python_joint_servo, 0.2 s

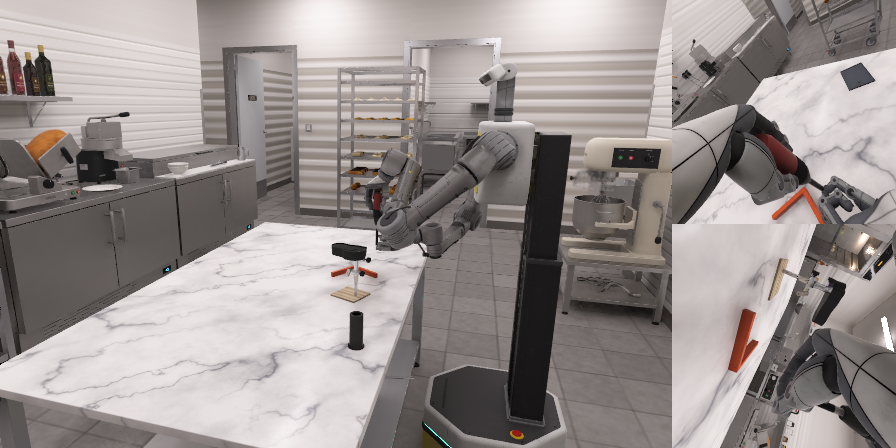R joints 9 26 -68 104 -66 -47 12, 499 -20 864, 93 -26 -25, 28 96 6, 0, tips 19 46 122, 20 57 123, 7 48 69, -11 46 61. L joints 43 25 -51 133 33 -96 43, 498 -19 1027, 0 -1 -100, -75 66 -1, 28, tips 15 -29 134, 25 -73 135, 6 -74 134, -11 -68 131. Torso joints 794. Base. Camera 136 1793 1424, 28 -93 -24, -96 -29 0
right.servo_j([0.161, 0.450, -1.180, 1.811, -1.145, -0.818, 0.215])
right.gripper.move(0.000)
right.move_thumb(0.019, 0.046, 0.122)
right.move_index(0.020, 0.057, 0.123)
right.move_middle(0.007, 0.048, 0.069)
right.move_ring(-0.011, 0.046, 0.061)
left.servo_j([0.754, 0.442, -0.882, 2.324, 0.575, -1.678, 0.759])
left.gripper.move(0.028)
left.move_thumb(0.015, -0.029, 0.134)
left.move_index(0.025, -0.073, 0.135)
left.move_middle(0.006, -0.074, 0.134)
left.move_ring(-0.011, -0.068, 0.131)
torso.move(0.794)
base.move(0.000, 0.000, 0.000)

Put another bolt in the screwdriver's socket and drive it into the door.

right.servo_j([0.161, 0.450, -1.180, 1.813, -1.144, -0.818, 0.214])
right.move_thumb(0.019, 0.049, 0.120)
right.move_index(0.021, 0.053, 0.121)
left.servo_j([0.754, 0.443, -0.881, 2.324, 0.577, -1.677, 0.758])
left.gripper.move(0.013)
left.move_thumb(0.016, -0.071, 0.115)
left.move_index(0.022, -0.047, 0.125)
left.move_middle(0.006, -0.058, 0.128)
